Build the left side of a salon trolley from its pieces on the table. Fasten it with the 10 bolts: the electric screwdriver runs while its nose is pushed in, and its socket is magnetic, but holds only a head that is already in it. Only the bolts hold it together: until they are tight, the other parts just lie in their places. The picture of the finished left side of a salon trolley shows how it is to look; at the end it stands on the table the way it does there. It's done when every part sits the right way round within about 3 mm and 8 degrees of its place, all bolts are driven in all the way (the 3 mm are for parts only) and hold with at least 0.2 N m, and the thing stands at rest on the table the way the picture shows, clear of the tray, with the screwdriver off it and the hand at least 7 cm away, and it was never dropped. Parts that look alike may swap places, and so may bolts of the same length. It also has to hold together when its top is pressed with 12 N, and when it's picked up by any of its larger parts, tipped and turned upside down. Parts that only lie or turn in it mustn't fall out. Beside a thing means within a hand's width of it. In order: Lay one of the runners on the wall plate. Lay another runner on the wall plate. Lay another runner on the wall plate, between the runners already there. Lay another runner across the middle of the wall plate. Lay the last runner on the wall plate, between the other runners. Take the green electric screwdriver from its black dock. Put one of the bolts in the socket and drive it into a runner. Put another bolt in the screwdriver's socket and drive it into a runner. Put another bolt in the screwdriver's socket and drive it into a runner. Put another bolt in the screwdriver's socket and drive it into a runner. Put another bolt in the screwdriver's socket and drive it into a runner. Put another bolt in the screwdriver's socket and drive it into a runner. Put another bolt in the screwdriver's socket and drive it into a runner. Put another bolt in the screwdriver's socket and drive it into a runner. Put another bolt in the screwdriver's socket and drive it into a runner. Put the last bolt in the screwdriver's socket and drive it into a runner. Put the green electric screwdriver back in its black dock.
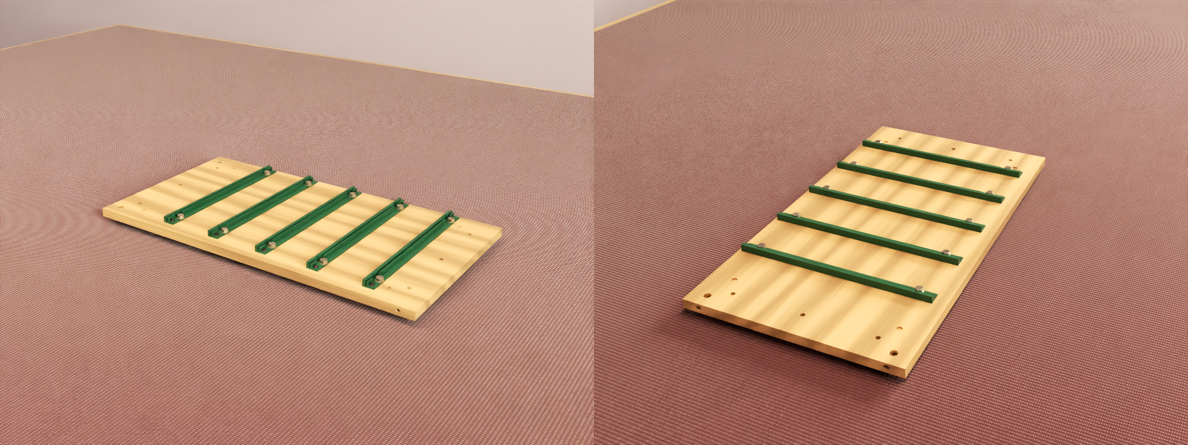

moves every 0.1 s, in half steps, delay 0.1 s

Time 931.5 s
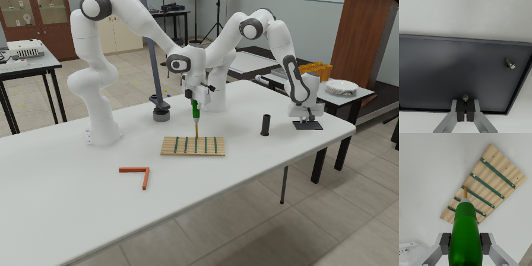C530 R497650575498600498555499417036e398536579 L652698626500600500400500495002e575563635

hold
hold
hold
L500500500
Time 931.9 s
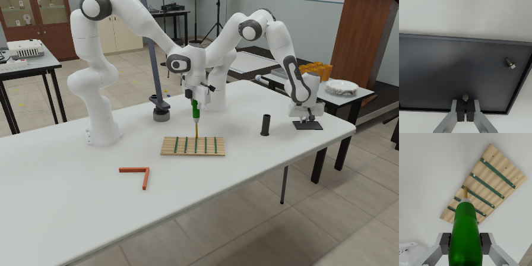C530 R497650575498600498555499417036e398536578 L652698626500600500400500495002e573563633

hold
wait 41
R500502500 L497482500
R503498500500500503500 L493458495500502503500
R520496504496500511500 L488444468495512512500
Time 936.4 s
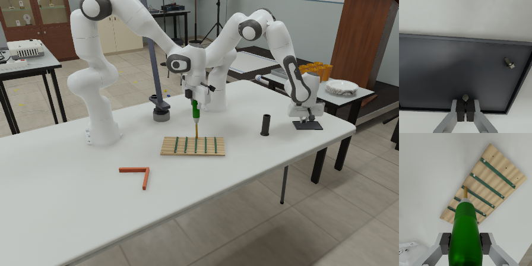C530 R497650575498600498555499417036e398536579 L652697626500600500400500495002e573562634

R542500509494500524500 L479450436493524525500
R554504511492500531500e588532461 L472464410489530533500
R554506511494500529500 L469476400486532536500
R551510514492500528500 L465480398483532536500
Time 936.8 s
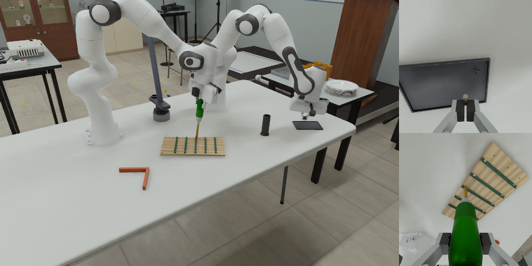C530 R504649577481598494555505416036e410540572 L648687614485599496401486509002e570558636

R551514514494500526500 L459478398480530535500
R551516514494500526500 L452478399479530534500
R549516513494500526500 L442482399476530534500
R538494510496498517500 L432486400473528534500
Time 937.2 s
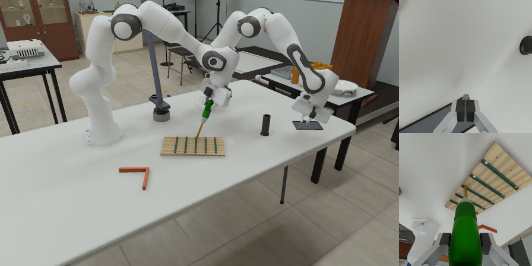C530 R513651579462592489553512416036e429552568 L641683596463593492411467530002e573561635

R527462503 L426492405473526534500
R532428491502500490500 L421492415471524533500
R541414477504500483500 L416490422468524533500
R553414457504500478500 L414488429467522532500
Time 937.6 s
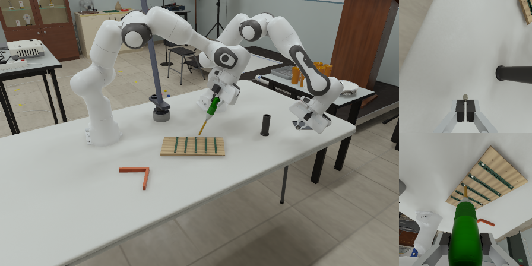C530 R521646580455588487552514416036e435557569 L624680574438577486431455557002e576566632

R559422443506500476500 L410486433467520532500
R564430437507502475500 L406486441467518532500
R564434437508502472500 L400484446464518531500
R565434438508500472500 L396486453462516530500
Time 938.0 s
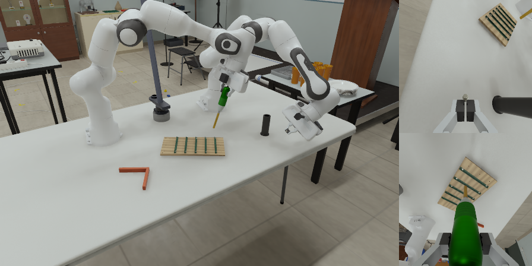C530 R533629569470595491554509416036e432555566 L606677561421558481451458576002e578570631

R567434437506500474500 L396488463462514530500
R563442438505500475500 L396484471462512530500
R551456443504500478500 L392478479461510531500
R538482459504500483500 L395478488460506530500
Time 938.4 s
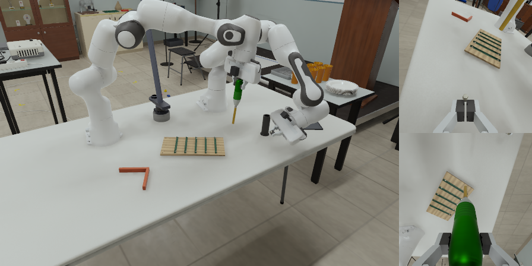C530 R545617557487599495555503417036e433556562 L587675553410537478466470589002e578572630

R524508476502500490500 L397482497461504528500
R512518492 L405488497465504527500
R503508497 L415494497470504523500
L437498494481502514500
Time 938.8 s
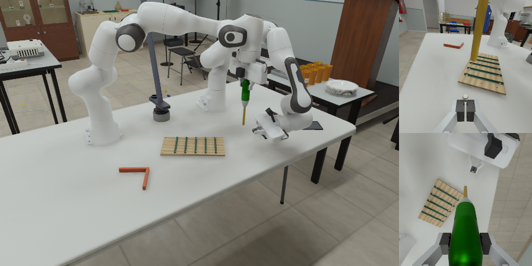C530 R552616549497600497555500417036e435558560 L563670551403509476475492597002e579572629

L451498492491500508500
L472496492
hold
hold
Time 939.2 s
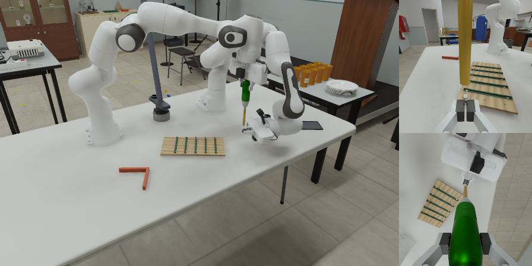C530 R552616549497600497555499417036e435558560 L552670550403500477477500597002e578573628

hold
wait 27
R501502502
R501510502
R501516502
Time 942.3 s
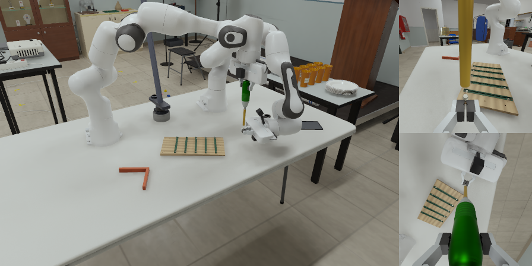C530 R552616549497600497555499417036e435558560 L552670550403500476476500597002e578573628

R503516500
R502512499
R500510500
R500508500
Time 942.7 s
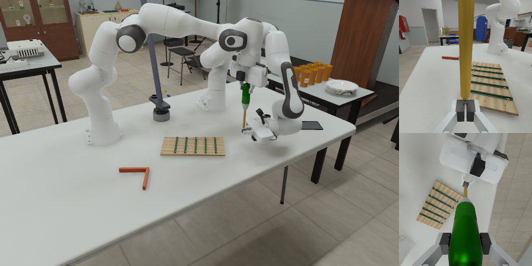C530 R553620550497600497555499417036e435559559 L552670550403500476476500597002e578573628

R500508500
R500514500
R497522500 L499496498500500500508
R497520500
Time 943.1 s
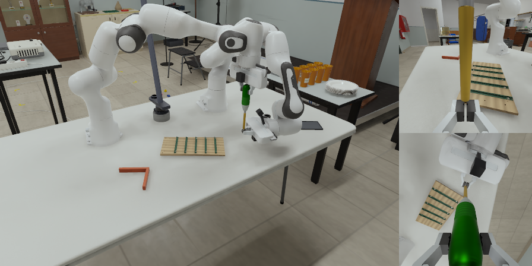C530 R553621550497600497555499417036e435559559 L552670550403500476476499597003e578573628

hold
R500504500
R500494500
R500490500
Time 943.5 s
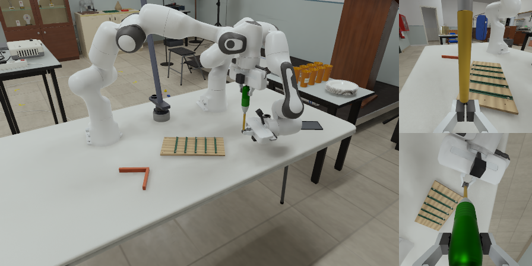C530 R553622550497600497556499417036e435559559 L552670550403501477477499597002e578573628

R497492500
hold
R497498500
R497502500
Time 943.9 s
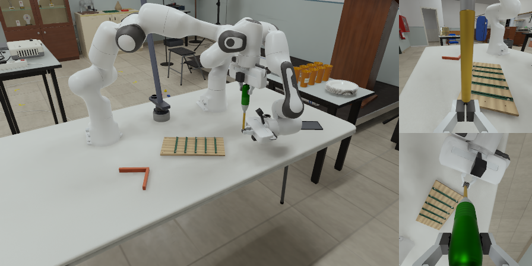C530 R552621550497600497555499417036e435559559 L552669549403500476476500597002e578573628

R497508500
R499514498
R499518498
R499518498
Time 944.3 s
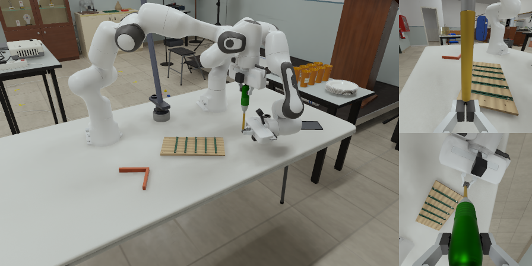C530 R552622550498600497555499417036e434558559 L552670550403500476476499597002e578573628

hold
R500504500
R500494500
R500492500
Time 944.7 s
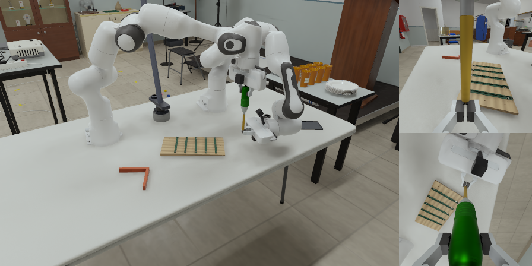C530 R552622549497600497556499417036e434558559 L552670550403500476476499597003e578573628

hold
hold
hold
hold
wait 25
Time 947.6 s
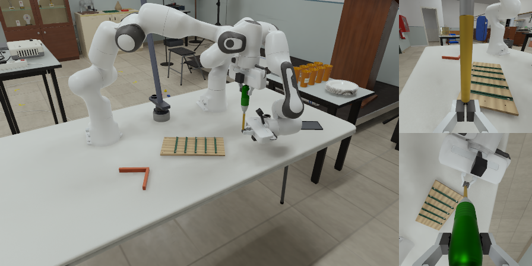C530 R552621549497600497555499417036e434558559 L552670550403500476476499597002e578573628

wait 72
L500500500500500500514
L500500500500500500506
hold
L500500500500500500497
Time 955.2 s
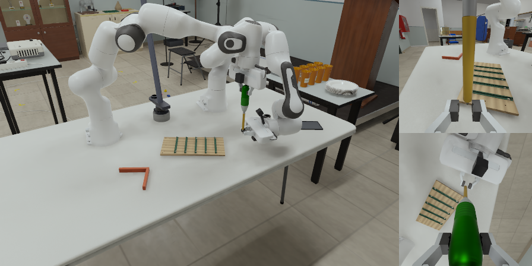C530 R552622550497600497555500417036e434558559 L552670549403500476476499597014e578573628

L500500500500500500497
hold
L500500500500500500497
L500500500500500500497
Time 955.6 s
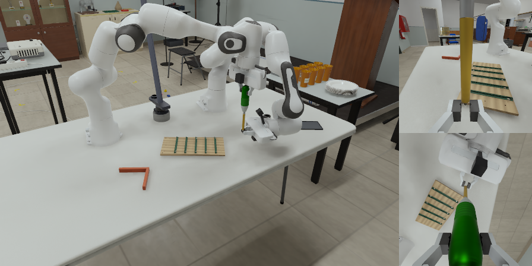C530 R552622549497600497555499417036e434558559 L552670550403500476476499597010e578573628

R498496501 L504502502
R490484504 L522506507502500499500
R472474508 L545512512505500493500
R446482520 L574516510511498482503
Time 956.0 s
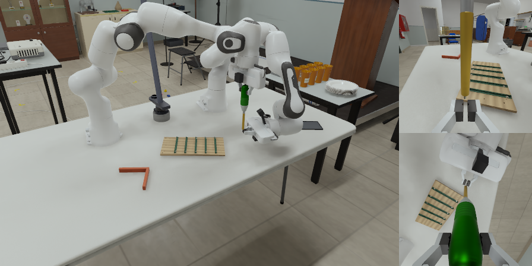C530 R550620550498600497555499417036e433557559 L555670550403501476476499597005e578573628

R424506531 L592516505518498472511
R409522536 L605512505522498465500
R404528533 L607512508524498463500
R404528536 L605514512523496462500
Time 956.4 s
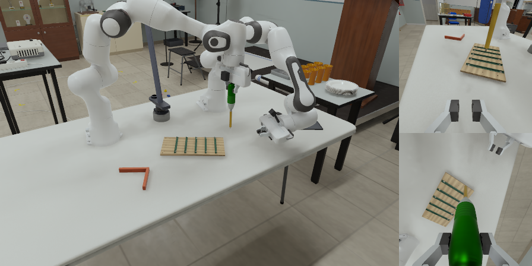C530 R535622556498600497556499417036e421547563 L574673552406524477474491596016e579572630

R402528543501500502500 L605514518521496463500
R401522541 L603512524521494463500
R401522535 L601514534521494463500
R404522536 L596514541520492462500
